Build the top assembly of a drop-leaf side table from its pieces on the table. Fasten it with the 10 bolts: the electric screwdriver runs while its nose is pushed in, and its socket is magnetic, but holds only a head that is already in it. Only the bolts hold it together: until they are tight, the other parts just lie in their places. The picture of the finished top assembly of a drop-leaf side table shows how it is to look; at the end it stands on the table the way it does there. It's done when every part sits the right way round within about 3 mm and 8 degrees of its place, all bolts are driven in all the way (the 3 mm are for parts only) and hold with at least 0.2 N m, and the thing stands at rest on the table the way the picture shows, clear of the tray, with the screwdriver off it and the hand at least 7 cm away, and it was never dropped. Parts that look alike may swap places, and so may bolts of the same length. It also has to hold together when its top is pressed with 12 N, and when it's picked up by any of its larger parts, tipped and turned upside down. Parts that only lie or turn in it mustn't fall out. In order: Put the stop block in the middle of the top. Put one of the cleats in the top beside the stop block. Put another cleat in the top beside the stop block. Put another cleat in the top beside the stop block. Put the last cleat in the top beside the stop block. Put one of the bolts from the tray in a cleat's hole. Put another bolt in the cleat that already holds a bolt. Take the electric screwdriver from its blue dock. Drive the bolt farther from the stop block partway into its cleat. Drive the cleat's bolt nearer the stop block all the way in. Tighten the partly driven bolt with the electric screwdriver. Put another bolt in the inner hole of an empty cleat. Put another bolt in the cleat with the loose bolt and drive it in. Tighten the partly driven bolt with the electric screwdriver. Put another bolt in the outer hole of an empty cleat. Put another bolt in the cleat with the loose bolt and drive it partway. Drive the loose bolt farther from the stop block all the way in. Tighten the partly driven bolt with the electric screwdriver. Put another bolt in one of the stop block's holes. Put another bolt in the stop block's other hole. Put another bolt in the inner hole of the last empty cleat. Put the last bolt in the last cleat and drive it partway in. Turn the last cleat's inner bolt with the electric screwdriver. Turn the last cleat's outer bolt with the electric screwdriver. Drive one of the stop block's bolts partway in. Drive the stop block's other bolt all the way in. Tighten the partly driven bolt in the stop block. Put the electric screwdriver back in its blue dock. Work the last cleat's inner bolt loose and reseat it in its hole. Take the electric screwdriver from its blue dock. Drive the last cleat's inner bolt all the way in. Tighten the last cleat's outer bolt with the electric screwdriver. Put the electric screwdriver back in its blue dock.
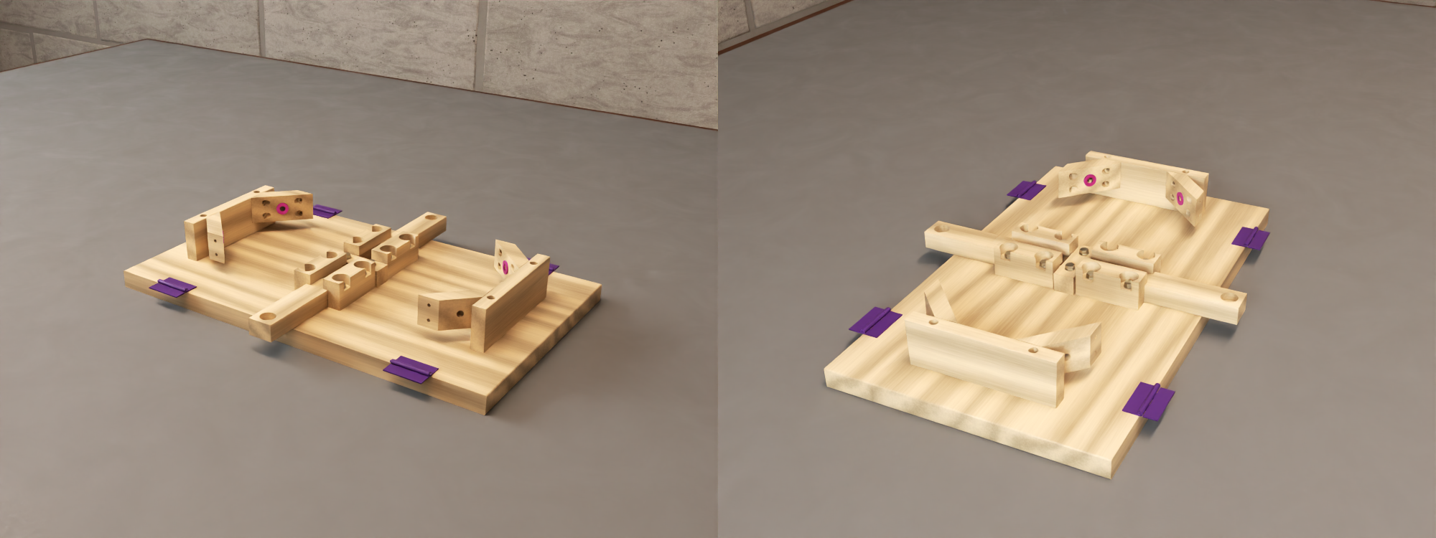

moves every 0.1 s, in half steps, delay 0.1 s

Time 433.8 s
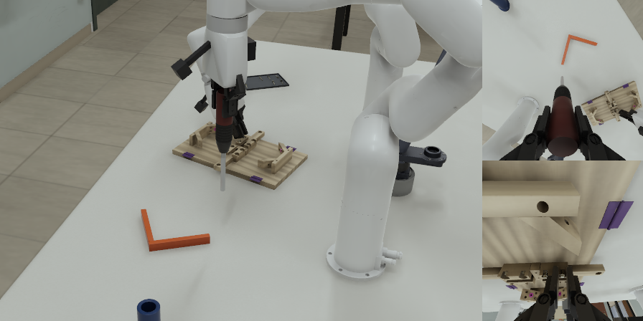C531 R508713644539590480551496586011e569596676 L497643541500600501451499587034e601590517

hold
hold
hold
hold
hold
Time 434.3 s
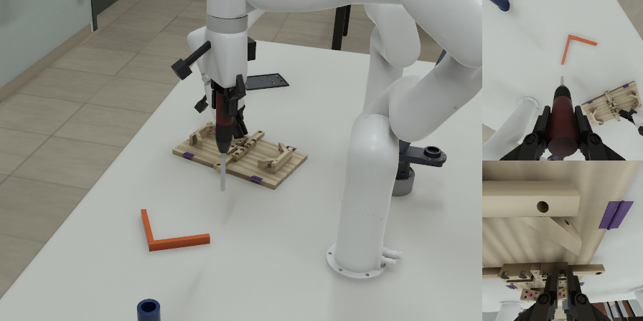C531 R508713644539590480551496586011e569596676 L497643541500600501451499587034e601590517

hold
hold
hold
hold
hold
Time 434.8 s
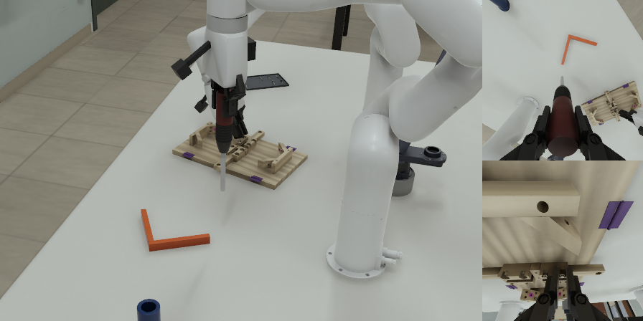C531 R508713644539590480551496586011e569596676 L497643541500600501451499587034e601590517

hold
hold
hold
hold
hold
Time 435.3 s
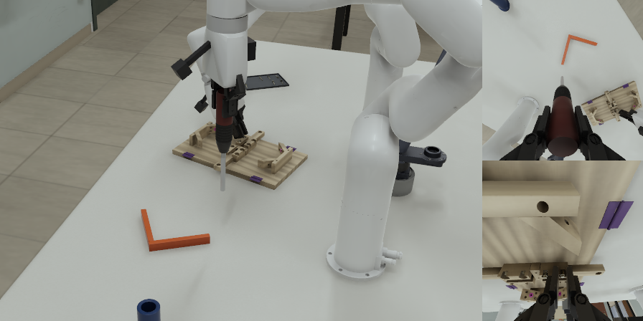C531 R508713644539590480551496586011e569596676 L497643541500600501451499587034e601590517

hold
hold
hold
hold
hold
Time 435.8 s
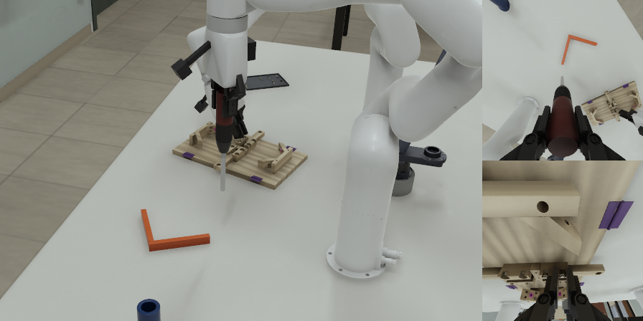C531 R508713644539590480551496586011e569596676 L497643541500600501451499587034e601590517

hold
hold
hold
hold
hold
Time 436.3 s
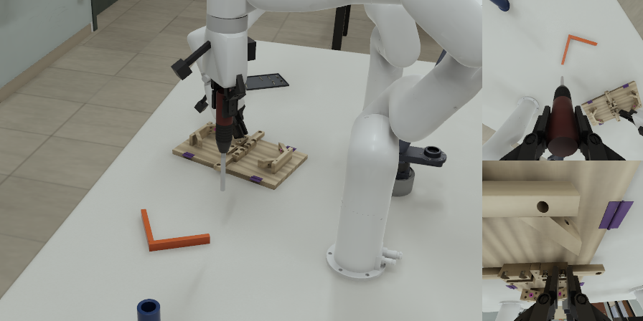C531 R508713644539590480551496586011e569596676 L497643541500600501451499587034e601590517

hold
hold
hold
hold
hold
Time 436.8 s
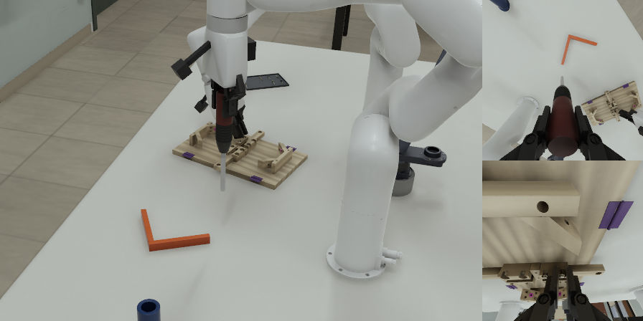C531 R508713644539590480551496586011e569596676 L497643541500600501451499587034e601590517

hold
hold
hold
hold
hold
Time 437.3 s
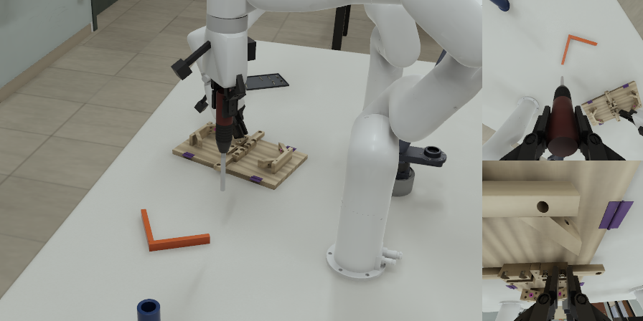C531 R508713644539590480551496586011e569596676 L497643541500600501451499587034e601590517

hold
hold
hold
hold
hold
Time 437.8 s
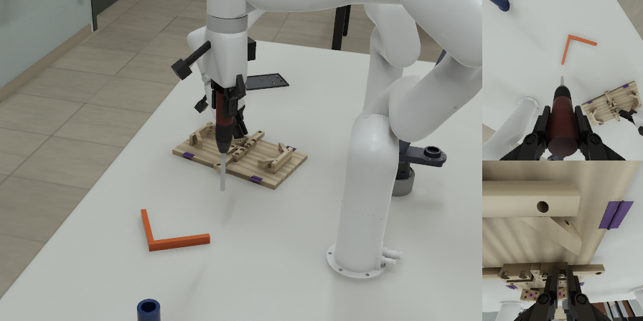C531 R508713644539590480551496586011e569596676 L497643541500600501451499587034e601590517

hold
hold
hold
hold
hold
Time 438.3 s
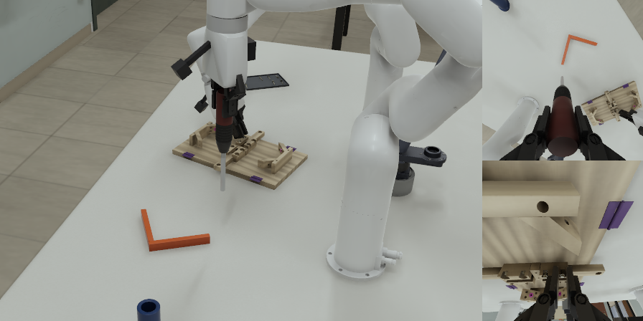C531 R508713644539590480551496586011e569596676 L497643541500600501451499587034e601590517

hold
hold
hold
hold
hold
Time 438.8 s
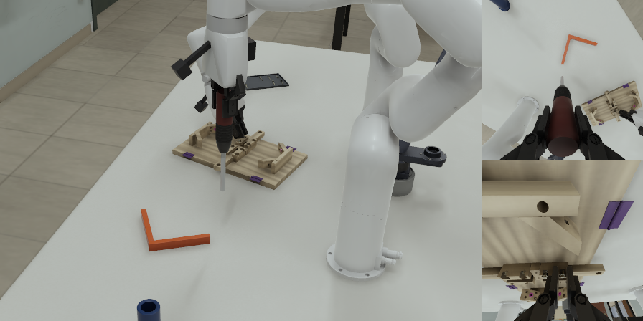C531 R508713644539590480551496586011e569596676 L497643541500600501451499587034e601590517

hold
hold
hold
hold
hold
